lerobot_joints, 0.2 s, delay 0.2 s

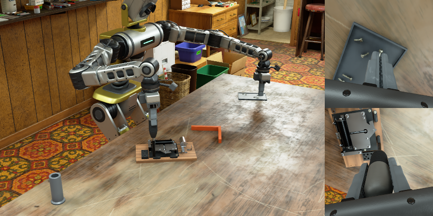R joints 69 74 -57 92 -94 101 -26, 427 -440 177, 3 3 -100, 67 -75 0, 32. L joints 73 46 -80 52 -97 82 44, 540 411 26, -3 -2 -100, 63 -78 0, 2. Torso joints 352. Base. Camera 1278 -1694 853, -50 78 -38, 84 53 -2
{"right_j1.pos": 69.3, "right_j2.pos": 73.9, "right_j3.pos": -56.7, "right_j4.pos": 92.1, "right_j5.pos": -94.0, "right_j6.pos": 101.5, "right_j7.pos": -25.7, "right_grip.pos": 29, "left_j1.pos": 72.7, "left_j2.pos": 46.1, "left_j3.pos": -79.8, "left_j4.pos": 52.2, "left_j5.pos": -96.7, "left_j6.pos": 82.3, "left_j7.pos": 44.4, "left_grip.pos": 2, "t1.pos": 351.6, "forward.pos": 0.0, "left.pos": 0.0, "turn_left.pos": 0.0}

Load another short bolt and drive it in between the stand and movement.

{"right_j1.pos": 70.2, "right_j2.pos": 73.3, "right_j3.pos": -56.5, "right_j4.pos": 91.7, "right_j5.pos": -94.4, "right_j6.pos": 103.1, "right_j7.pos": -25.5, "right_grip.pos": 0, "left_j1.pos": 72.6, "left_j2.pos": 46.1, "left_j3.pos": -79.8, "left_j4.pos": 52.1, "left_j5.pos": -96.7, "left_j6.pos": 82.2, "left_j7.pos": 44.4, "left_grip.pos": 0, "t1.pos": 351.9, "forward.pos": 0.0, "left.pos": 0.0, "turn_left.pos": 0.0}
